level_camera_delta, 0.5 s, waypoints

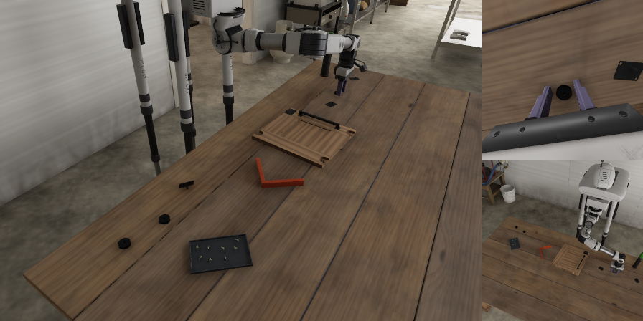R 468 656 1414, 0 100 -1, -55 -1 -83, 42. Base. Camera 672, 0 60 80, 100 0 0

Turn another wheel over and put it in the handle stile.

R500504500500500500497 B500500500
